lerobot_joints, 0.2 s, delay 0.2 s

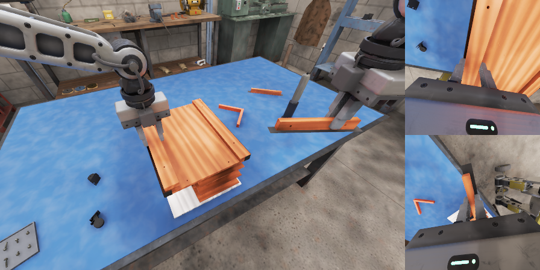R joints 90 63 -68 112 -81 110 -41, 388 -283 1049, 0 0 -100, -100 -3 0, 12. L joints 120 31 -127 103 -66 66 86, 430 137 949, -3 -1 -100, 45 -89 0, 34. Torso joints 395. Base. Head 0 45. Camera 121 0 1270, 71 0 -71, 0 -100 0
{"right_j1.pos": 90.3, "right_j2.pos": 63.1, "right_j3.pos": -68.4, "right_j4.pos": 112.0, "right_j5.pos": -81.3, "right_j6.pos": 110.1, "right_j7.pos": -41.2, "right_grip.pos": 11, "left_j1.pos": 119.6, "left_j2.pos": 30.6, "left_j3.pos": -126.7, "left_j4.pos": 103.4, "left_j5.pos": -66.3, "left_j6.pos": 66.1, "left_j7.pos": 85.8, "left_grip.pos": 31, "t1.pos": 394.8, "forward.pos": 0.0, "left.pos": 0.0, "turn_left.pos": 0.0, "pan.pos": -0.1, "tilt.pos": 44.9}

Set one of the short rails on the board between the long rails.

{"right_j1.pos": 90.3, "right_j2.pos": 63.0, "right_j3.pos": -68.5, "right_j4.pos": 111.9, "right_j5.pos": -81.3, "right_j6.pos": 110.1, "right_j7.pos": -41.2, "right_grip.pos": 0, "left_j1.pos": 119.5, "left_j2.pos": 30.3, "left_j3.pos": -127.3, "left_j4.pos": 103.7, "left_j5.pos": -67.7, "left_j6.pos": 65.2, "left_j7.pos": 86.7, "left_grip.pos": 22, "t1.pos": 394.8, "forward.pos": 0.0, "left.pos": 0.0, "turn_left.pos": 0.0, "pan.pos": -0.3, "tilt.pos": 44.9}
